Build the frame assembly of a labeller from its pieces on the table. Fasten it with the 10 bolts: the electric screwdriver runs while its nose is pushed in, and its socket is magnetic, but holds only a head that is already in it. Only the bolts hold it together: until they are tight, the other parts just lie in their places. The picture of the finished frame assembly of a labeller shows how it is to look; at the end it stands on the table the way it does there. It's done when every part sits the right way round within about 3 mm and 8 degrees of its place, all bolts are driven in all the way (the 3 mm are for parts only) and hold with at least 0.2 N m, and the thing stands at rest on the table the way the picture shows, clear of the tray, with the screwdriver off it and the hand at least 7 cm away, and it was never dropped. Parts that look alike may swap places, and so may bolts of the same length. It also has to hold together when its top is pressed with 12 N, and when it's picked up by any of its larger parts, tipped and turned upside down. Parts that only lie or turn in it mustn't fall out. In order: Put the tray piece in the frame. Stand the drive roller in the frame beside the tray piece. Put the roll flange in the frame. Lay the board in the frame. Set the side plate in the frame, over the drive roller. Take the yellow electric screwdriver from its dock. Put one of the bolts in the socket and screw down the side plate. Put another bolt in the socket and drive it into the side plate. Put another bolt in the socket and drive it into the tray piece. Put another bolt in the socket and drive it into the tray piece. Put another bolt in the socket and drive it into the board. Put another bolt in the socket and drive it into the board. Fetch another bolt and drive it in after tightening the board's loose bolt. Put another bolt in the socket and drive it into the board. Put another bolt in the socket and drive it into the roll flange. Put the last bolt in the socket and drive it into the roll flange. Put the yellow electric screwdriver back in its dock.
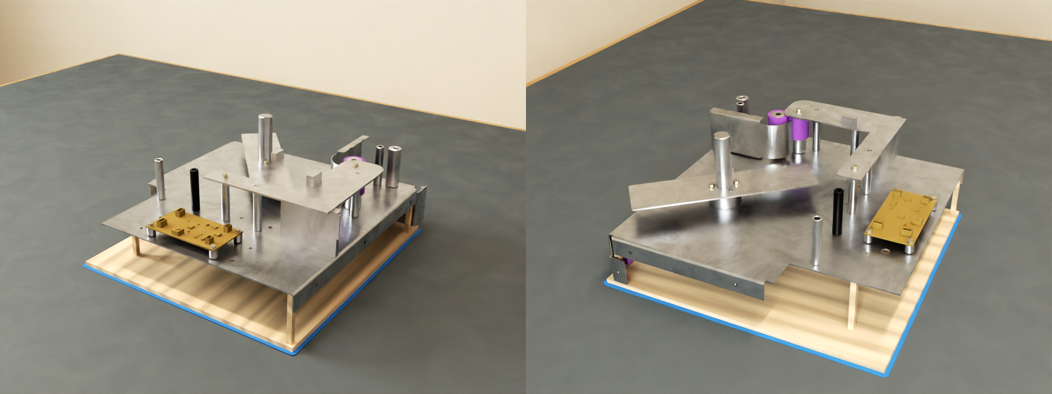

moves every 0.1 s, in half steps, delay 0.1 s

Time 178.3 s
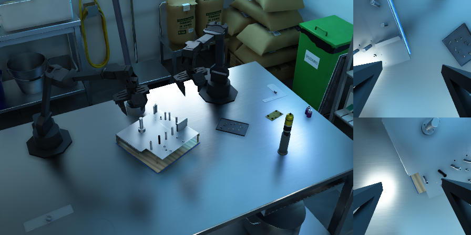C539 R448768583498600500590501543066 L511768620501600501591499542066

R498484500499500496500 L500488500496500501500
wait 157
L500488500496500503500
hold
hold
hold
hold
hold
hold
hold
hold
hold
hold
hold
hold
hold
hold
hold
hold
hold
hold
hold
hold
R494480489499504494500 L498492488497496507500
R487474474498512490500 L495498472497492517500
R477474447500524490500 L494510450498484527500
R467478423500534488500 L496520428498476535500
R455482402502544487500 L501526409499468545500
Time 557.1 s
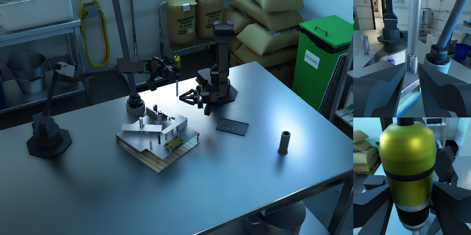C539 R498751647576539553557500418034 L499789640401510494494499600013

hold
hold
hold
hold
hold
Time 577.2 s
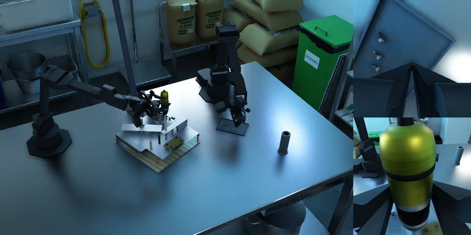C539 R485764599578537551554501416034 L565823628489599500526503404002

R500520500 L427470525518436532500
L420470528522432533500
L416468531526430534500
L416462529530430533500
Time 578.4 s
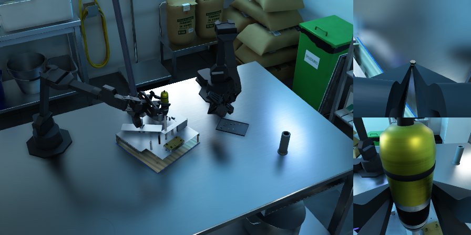C539 R485765599578537551555501416034 L529811640434574513575567503002

R500518500 L433482509560444532500
L436478505562444532500
L440474502562446532500
L443474500562448532500
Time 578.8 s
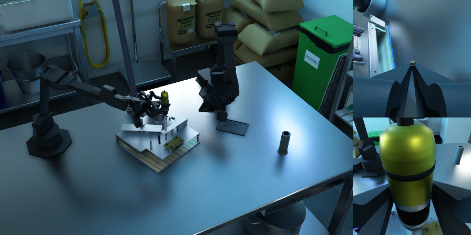C539 R485765599578537551555501416034 L519808641418557512555568548002

R500518500 L448472495562452532500
L454472492562456530500
L464474490555462525500
L474480492540472520500
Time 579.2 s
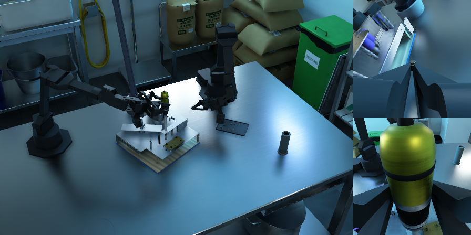C539 R485765599577537551555501416034 L512805640409540507528551581002

L485484494
R500518500 L493488495505494505500
L497490496
L500492498496500501500
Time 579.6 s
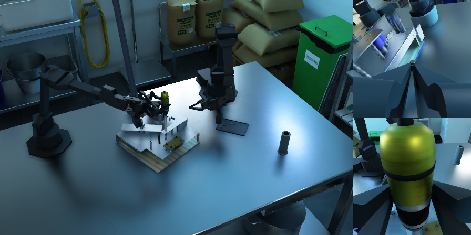C539 R485765599577537551555501416034 L510804640407536504521545587002

hold
hold
R498518498
hold
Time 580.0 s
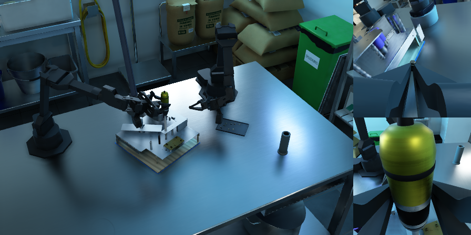C539 R485765599577538551555501416034 L510804640407536504521545587002

hold
hold
R500518498
hold
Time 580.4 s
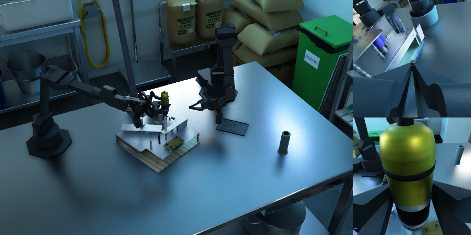C539 R485765599577537551555501416034 L510804640407536504521545587002

hold
hold
hold
hold
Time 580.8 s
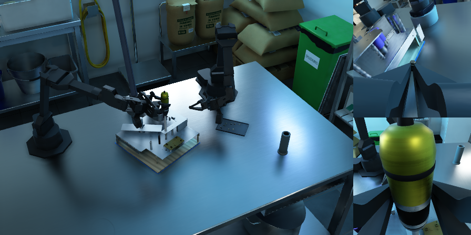C539 R485765599577537551555501416034 L510804640407536504521545587002

hold
hold
hold
hold
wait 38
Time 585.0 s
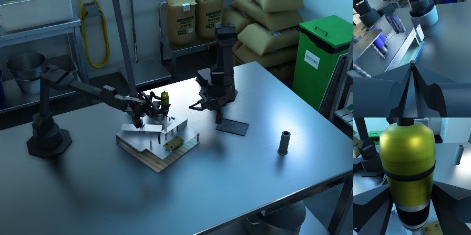C539 R485765599578537551555501416034 L510804640407536504521545587002

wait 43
R498514500498498502500
R496480501497500496500 L495486497501498504500
R494438503496500489500 L493478497507494507500
R493420505496500487500 L489468496516488513500
R495418507 L485460496523486516500
R496410513 L481452495528482522500
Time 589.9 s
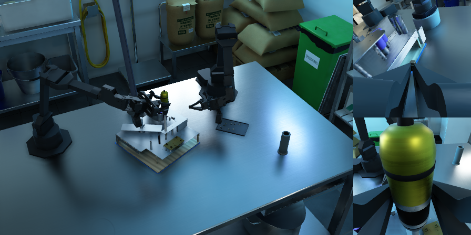C539 R485764599577538551555500416034 L510802639405532502516540590002

R499404520498500488500 L479446493535480527500
R511418541494498491500 L476442492539480528500
R525434561493496495500 L478444492540482530500
R535440587493494495500 L479448493535486527500
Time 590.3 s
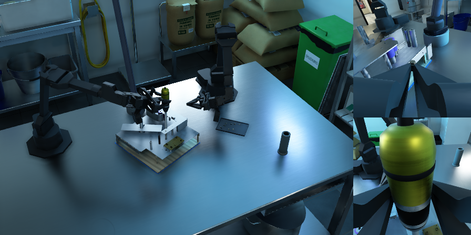C539 R486760601577539550554501416034 L507796638402520497501519598002

R542444606 L479454493528488522500
R543442623495496495500 L477464494519490515500
R543430633 L475472494512494510500
R538426638496498490500 L473480496
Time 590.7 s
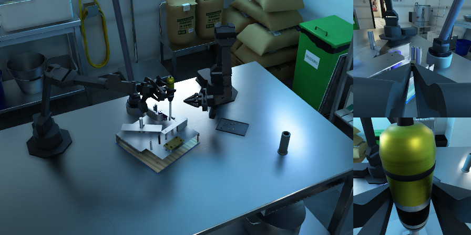C539 R493755617575541551556500417034 L503791637401510494494501600002

R531426635500500488500 L471484499
R522432618 L471488499496498501500
R514440597504500485500 L474488500
R508460570502500487500 L478486500
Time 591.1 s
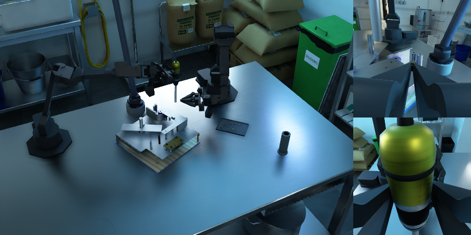C539 R497750638575541552557500418034 L499790637401509493493499600002

R504478546503500491500 L482486499
R496470525503502491500 L486486500
R487450508504502487500
R486446500 L496488499496500503500
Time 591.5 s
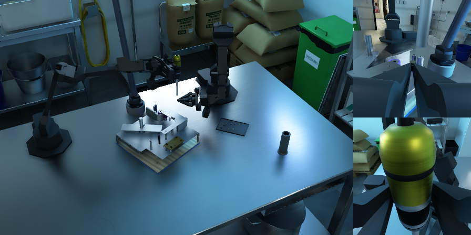C539 R498750646575539553557499418034 L496790637401509493493499600002

L498490498
R487440498
R491446497
R491448497
